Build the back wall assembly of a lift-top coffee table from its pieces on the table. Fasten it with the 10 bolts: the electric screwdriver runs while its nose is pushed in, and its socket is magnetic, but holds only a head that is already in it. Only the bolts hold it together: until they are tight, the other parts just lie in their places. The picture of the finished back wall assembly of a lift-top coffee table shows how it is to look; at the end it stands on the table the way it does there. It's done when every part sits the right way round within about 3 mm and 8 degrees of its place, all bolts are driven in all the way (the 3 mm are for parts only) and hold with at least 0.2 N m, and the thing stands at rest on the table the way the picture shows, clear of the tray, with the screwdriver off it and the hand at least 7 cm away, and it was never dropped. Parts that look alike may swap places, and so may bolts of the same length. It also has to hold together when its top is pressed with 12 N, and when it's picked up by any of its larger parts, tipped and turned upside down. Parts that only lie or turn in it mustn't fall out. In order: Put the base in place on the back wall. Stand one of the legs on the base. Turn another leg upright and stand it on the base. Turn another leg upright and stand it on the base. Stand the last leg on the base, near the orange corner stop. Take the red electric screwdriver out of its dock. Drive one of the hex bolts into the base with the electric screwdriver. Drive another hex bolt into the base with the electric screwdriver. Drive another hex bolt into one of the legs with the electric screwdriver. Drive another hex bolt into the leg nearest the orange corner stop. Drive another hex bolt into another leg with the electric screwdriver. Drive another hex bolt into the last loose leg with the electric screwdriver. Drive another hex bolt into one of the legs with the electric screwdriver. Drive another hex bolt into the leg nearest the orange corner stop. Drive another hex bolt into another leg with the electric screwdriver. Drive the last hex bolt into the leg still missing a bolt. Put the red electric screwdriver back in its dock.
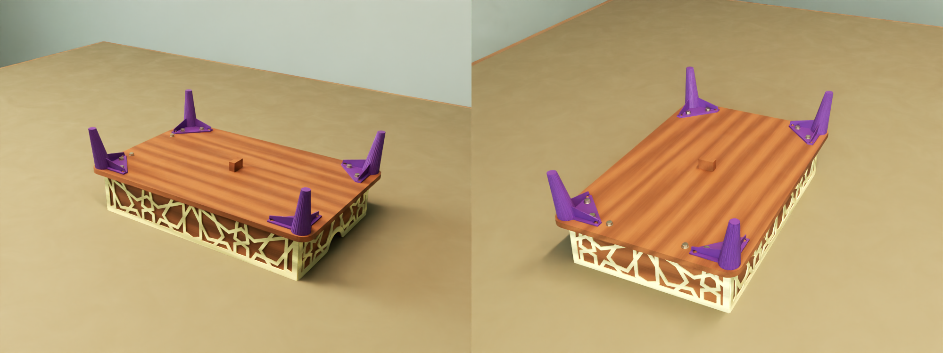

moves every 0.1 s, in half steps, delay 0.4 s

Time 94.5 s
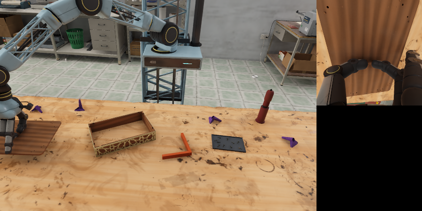C534 R350654427501600491492491401009t500484658i530608670m500516661r470608670e422532506

R561482486506536499500
R562484490506536499500
R562484493506538499500
R563486494506538499500
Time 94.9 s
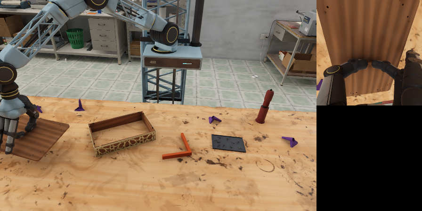C534 R362649424501600495465496406009t500484658i530608670m500516661r470608670e431525502

R560486493507536501500
R559488496507536501500
R558490499507536501500
R559490501505538502500
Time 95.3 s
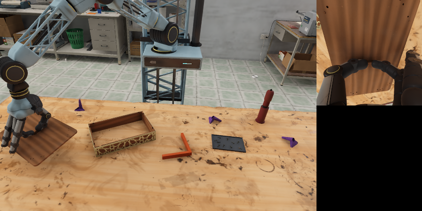C534 R375646422501600499442499419009t500484658i530608670m500516661r470608670e441519497

R560492502506536503500
R558490503506536503500
R559490505506536503500
R557492506506538503500
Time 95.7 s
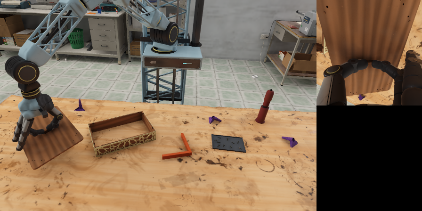C534 R387644421500600503422502437009t500484658i530608670m500516661r470608670e451514494

R558492508505538504500m500478487
R557494509505536504500
R557494511505536504500
R555494510505536506500
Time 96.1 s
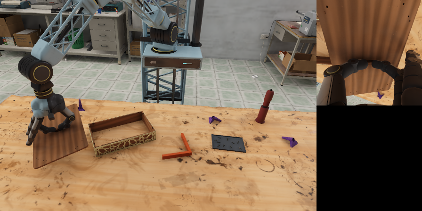C534 R399643422499600506408502460009t500484658i530608670m500516661r470608670e462509491

R556496511505536506500
R555496514505536506500t500513492
R552496518504536507500
R553496520504536507500
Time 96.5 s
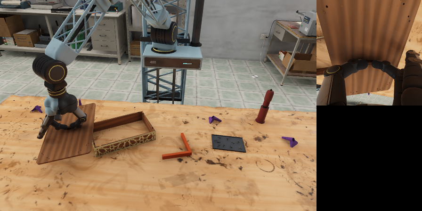C534 R411642424498600510401500486009t500484658i530608670m500516661r470608670e472505489

R553498520504536507500t500514491
R551498521504538507500
R550498521504536507500
R550498521502536508500
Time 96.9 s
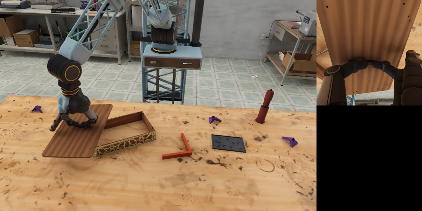C534 R422641426497599513401495512009t500484658i530608670m500516661r470608670e483502488

R548500522503536510500
R549500524503536510500
R548502527503536510500
R546502528502536508500
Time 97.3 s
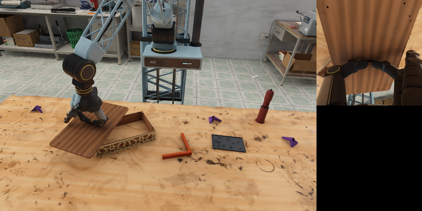C534 R432641431495599516408490538009t500484658i530608670m500516661r470608670e494499487

R547502530503536510500
R545504530501536511500
R544506529501536511500
R541508531501534511500
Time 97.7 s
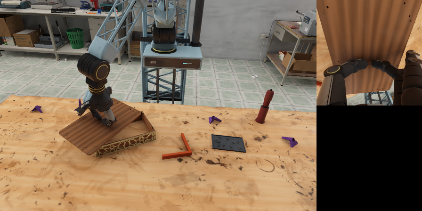C534 R442641436493598518422483560009t500484658i530608670m500516661r470608670e505497488

R538512530502532508500
R535514524502526508500
R527514517501518506500
R521516509500510504500
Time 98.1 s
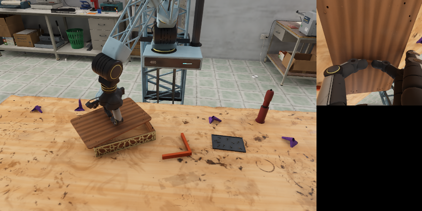C534 R451643442491597521442478578009t500484658i530608670m500516661r470608670e515496489

R512514505
hold
hold
hold
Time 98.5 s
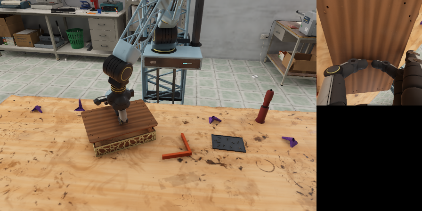C534 R458646447490597523459475588009t500484658i530608670m500516661r470608670e523497489

hold
hold
hold
Rm500479486
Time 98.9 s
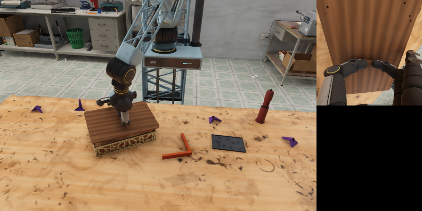C534 R460648448490597523461475588009t500484658i530608670m500516661r470608670e524498488

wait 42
R500500500
R500504500501500497500
R497508499
R491516500502502495500
R490518498502502495500
R492518497502502495500
R496514500
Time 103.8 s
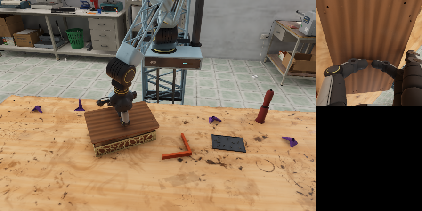C534 R460648448490597523461475588009t500484658i530608670m500516661r470608670e524498488

R498512501501500497500
R501508497
R503502494
R504498491
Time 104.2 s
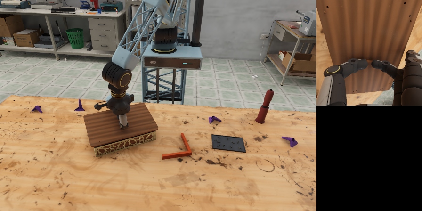C534 R458652447494597525461475588009t500484658i530608670m500516661r470608670e520501485

R504498491t500513492
R504500491
R504500491
R503498494
